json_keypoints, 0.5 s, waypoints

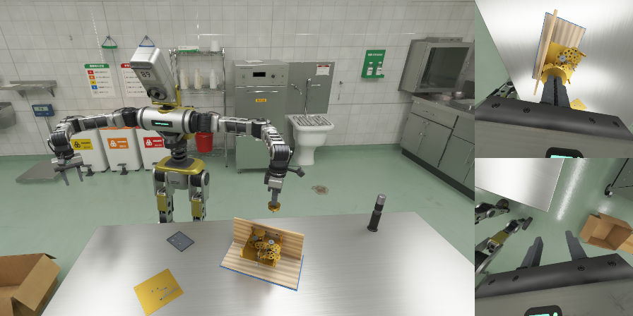R 430 -298 1047, 0 0 -100, 77 -63 0, 45. L 388 617 1062, 5 -3 -100, 100 -3 5, 4. Base. Camera 1201 680 1650, -87 -23 -44, -25 97 0
{"right": {"points": [430.2, -297.9, 1167.2, 404.7, -277.4, 1047.2, 455.4, -318.8, 1047.2]}, "left": {"points": [381.5, 620.3, 1181.7, 399.7, 616.3, 1062.6, 376.2, 616.9, 1061.3]}, "base": [0.0, 0.0, 0.000]}

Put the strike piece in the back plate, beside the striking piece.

{"right": {"points": [430.1, -298.2, 1167.2, 404.5, -277.7, 1047.2, 455.3, -318.9, 1047.2]}, "left": {"points": [385.4, 618.4, 1079.0, 401.7, 614.4, 959.8, 381.7, 615.1, 958.7]}}
